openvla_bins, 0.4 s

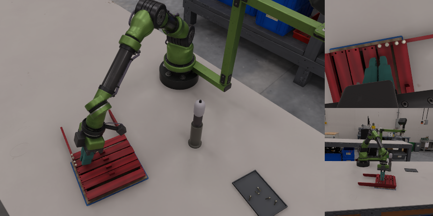R -242 162 1008, -30 76 58, -46 -65 61, 6. Camera 910, 0 -68 -73

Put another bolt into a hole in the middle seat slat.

128 130 131 128 128 128 57
